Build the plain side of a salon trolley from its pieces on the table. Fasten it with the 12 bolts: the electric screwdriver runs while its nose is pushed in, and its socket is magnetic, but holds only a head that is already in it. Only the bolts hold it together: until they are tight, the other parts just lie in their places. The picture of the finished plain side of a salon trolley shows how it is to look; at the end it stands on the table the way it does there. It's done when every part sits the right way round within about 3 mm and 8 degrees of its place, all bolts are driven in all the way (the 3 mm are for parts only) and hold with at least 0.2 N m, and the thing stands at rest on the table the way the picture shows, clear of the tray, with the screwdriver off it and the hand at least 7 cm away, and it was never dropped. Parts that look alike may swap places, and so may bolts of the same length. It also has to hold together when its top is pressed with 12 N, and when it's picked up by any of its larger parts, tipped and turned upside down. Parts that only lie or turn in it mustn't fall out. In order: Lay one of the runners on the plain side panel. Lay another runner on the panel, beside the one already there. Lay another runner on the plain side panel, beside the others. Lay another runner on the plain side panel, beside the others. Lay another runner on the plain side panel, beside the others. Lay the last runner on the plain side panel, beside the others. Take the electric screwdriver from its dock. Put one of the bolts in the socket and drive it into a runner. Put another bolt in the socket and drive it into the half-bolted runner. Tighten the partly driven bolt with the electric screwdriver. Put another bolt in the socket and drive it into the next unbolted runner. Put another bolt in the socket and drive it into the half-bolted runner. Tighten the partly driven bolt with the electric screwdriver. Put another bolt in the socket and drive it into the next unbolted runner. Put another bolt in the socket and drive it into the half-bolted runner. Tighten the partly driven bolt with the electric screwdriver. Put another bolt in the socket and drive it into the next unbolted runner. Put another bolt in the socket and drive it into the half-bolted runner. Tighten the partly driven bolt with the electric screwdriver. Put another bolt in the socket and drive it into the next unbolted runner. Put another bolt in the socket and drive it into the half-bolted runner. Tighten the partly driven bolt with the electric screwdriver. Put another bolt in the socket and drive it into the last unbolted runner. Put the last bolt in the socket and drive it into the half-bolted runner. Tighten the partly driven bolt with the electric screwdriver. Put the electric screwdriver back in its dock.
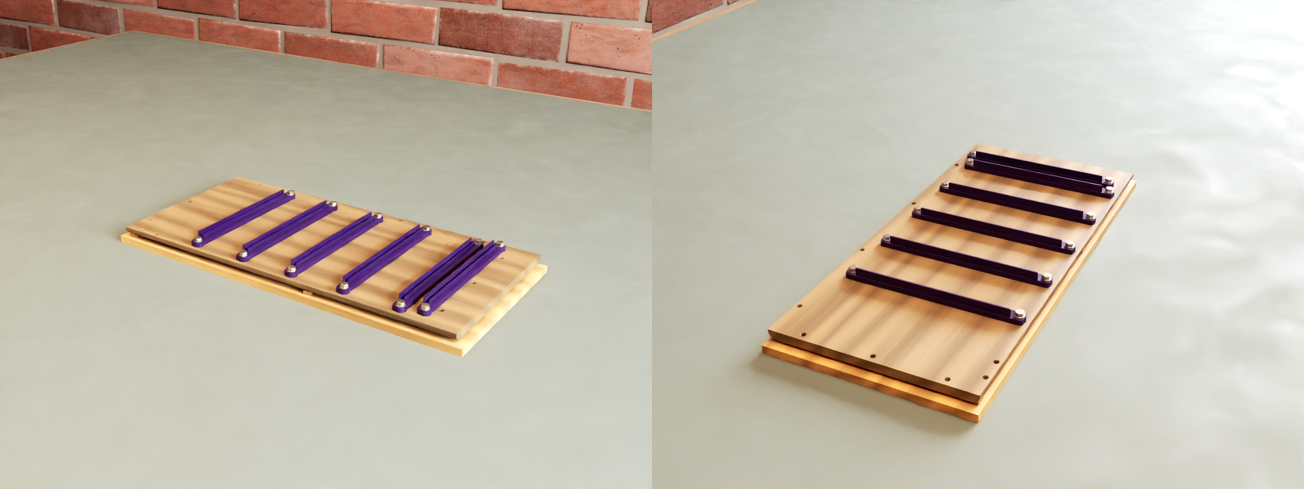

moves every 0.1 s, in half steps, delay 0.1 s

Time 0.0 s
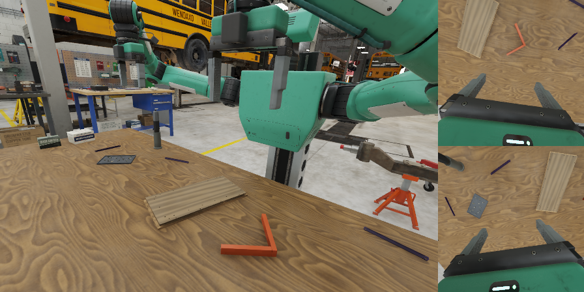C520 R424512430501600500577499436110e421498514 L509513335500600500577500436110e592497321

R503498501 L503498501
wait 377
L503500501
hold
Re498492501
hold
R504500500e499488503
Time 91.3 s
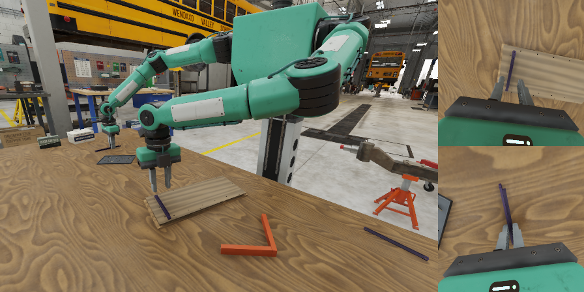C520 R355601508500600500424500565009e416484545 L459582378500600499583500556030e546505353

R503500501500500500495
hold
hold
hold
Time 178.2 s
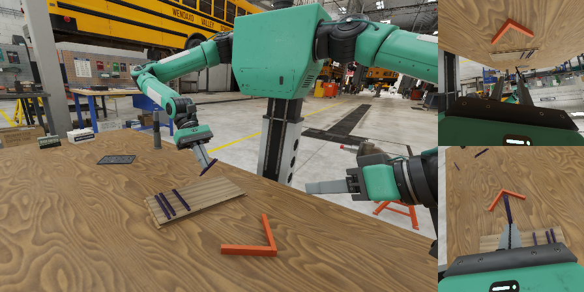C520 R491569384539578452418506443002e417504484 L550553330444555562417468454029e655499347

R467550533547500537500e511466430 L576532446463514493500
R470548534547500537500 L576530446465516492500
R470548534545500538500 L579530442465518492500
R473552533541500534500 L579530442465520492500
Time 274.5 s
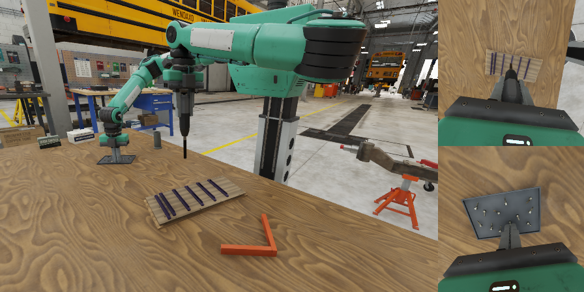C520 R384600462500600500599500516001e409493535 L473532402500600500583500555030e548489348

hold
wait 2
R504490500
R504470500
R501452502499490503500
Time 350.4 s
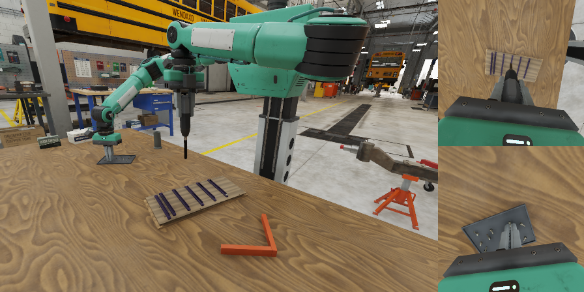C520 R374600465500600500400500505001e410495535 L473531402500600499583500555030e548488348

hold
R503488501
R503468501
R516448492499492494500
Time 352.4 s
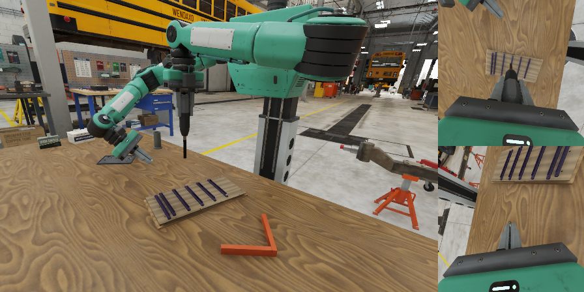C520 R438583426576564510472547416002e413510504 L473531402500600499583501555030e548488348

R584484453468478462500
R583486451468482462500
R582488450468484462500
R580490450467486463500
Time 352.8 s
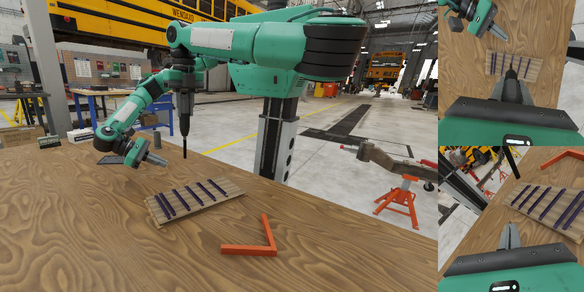C520 R458580414591539512501527404002e422523491 L473531402500600499583501555030e548488348

R577490452468488465500
R560492463475492472500
R540492477482496482500
R521494488490498489500
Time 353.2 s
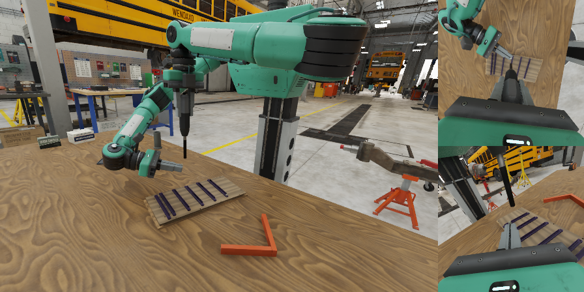C520 R471578405597521513512505401002e430530483 L473532402500600500583501555030e548488348

hold
hold
R503498501
hold
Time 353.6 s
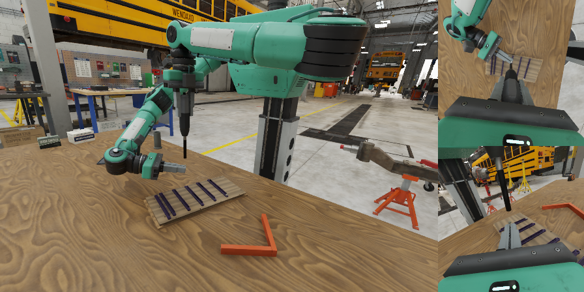C520 R473578403598516513513501401002e432531481 L473531402500600500583501555030e548488348

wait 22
L504500503
L503512505
L503522505
L502522504
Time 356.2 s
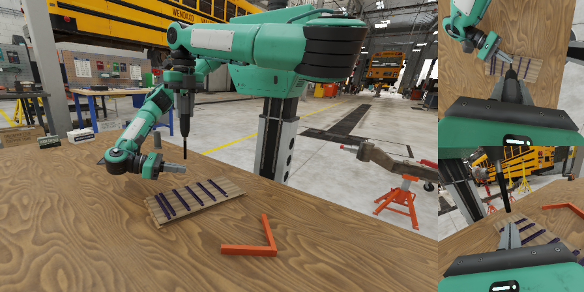C520 R473578403598516513513501401002e432531481 L473534403500600500583501555030e548489348

L503518501
R503496501 L503510501
L503504501
L502500499
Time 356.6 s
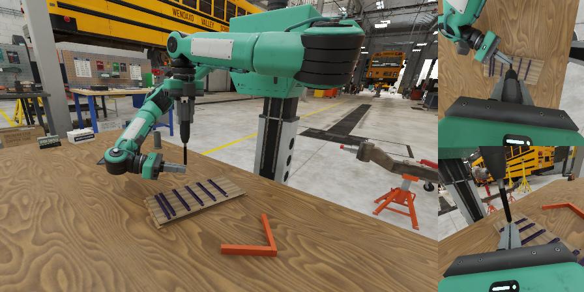C520 R473577403598516513513501401002e432531481 L473538403500600499583501555030e548491349

hold
L504498498
L506498499500496500500
L506498504500490500500
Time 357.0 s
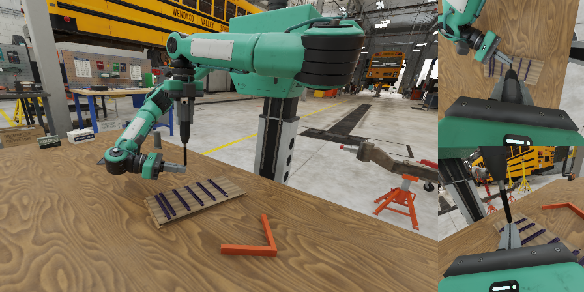C520 R473578403598517513513501401002e432531481 L473538403500600500583500555030e548491348

L504498505500482500500
L503498505500474500500
L500500504500466500500
L498500501500462500500
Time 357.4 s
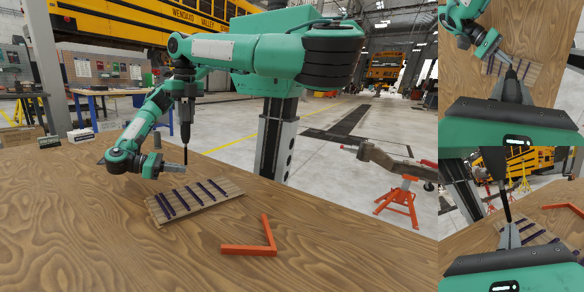C520 R473578403598517513513501401002e432531481 L473538403500600500575500566030e548492349

L498500496500460500500
L500498496499460503500
L503498496498462501500
L503498501498468501500
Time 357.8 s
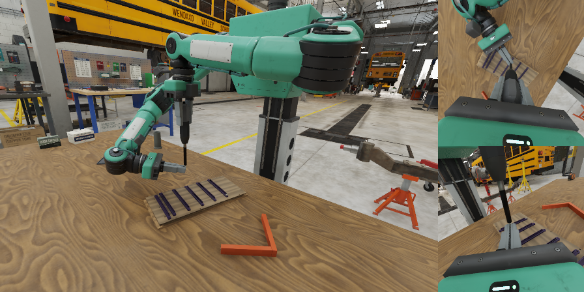C520 R473578403598517513513501401002e432531481 L473538403500600500552500585030e548493349

hold
L504498503498520501500
L503496501501548502500
L503496501500562500500
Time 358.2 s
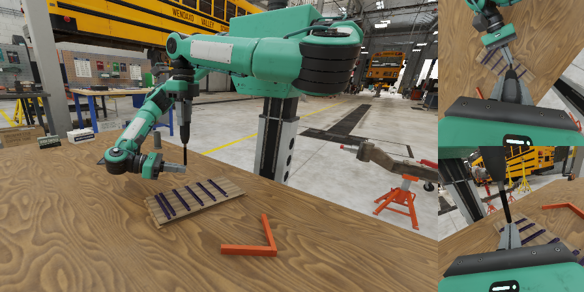C520 R473578403598517513513501401001e432531481 L473538403500600500550500586030e548493349

L503498501500566500500
L503498501500568500500
L504498500501568502500
L504496500499568503500
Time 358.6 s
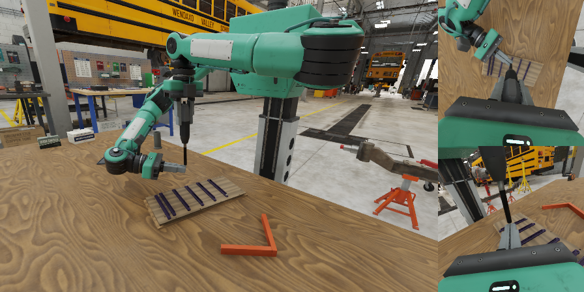C520 R473578403598517513513501401001e432531481 L473538403500600500583500556030e548491349

L504496503498566501500
L503498501500562500500
L503498501500550500500
L503498501500520500500
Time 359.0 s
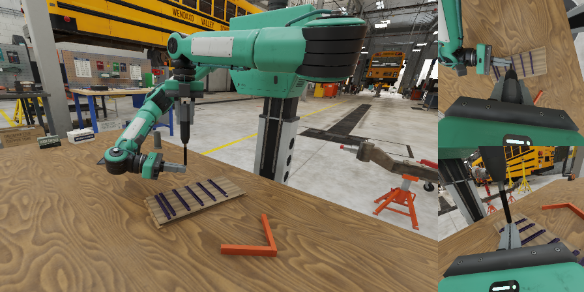C520 R473577403598516513513501401001e432531481 L473538403500600500600500504030e548488348

L503498501500492500500
L503498501500476500500
L504498503500474500500
L504498503500484500500
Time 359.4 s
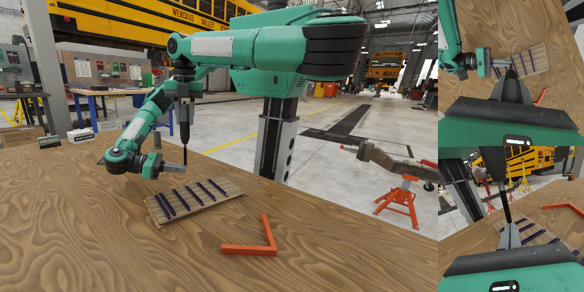C520 R473578403598517513513501401002e432531481 L473538403500600500600500508030e548488348

hold
hold
hold
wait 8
L503498501500496500500
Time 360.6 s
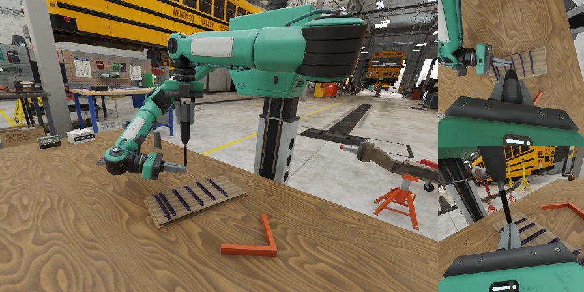C520 R473578403598517513513501401002e432531481 L473538403500600500599500515030e548488348

L503498501500482500500
L503498501500466500500
L503498501500454500500
L501498502500448500500e500518504
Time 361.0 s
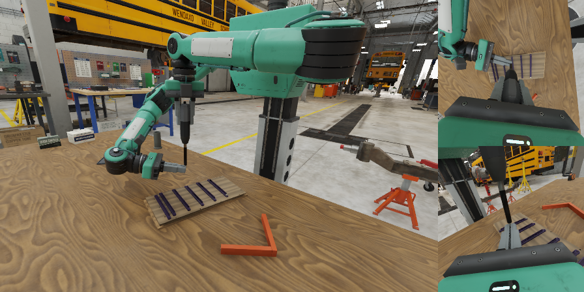C520 R473578403598517513513501401002e432531481 L473538403500600499594501533030e548489348

L500498500500446500500
L502498499500446500500
L503498501501446502500
L503498501501446502500
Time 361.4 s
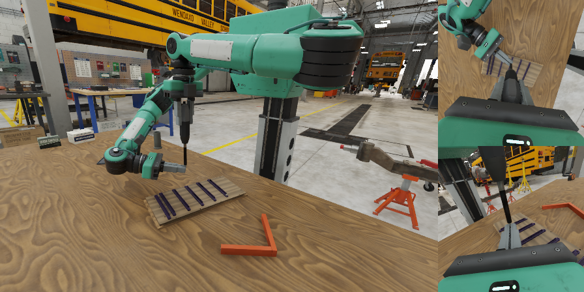C520 R473578403598517513513501401002e432531481 L473538403500600500569500572030e548492349

L503498501500448500500
L503498501500452500500
L503496501500460500500
L502496499500468500500
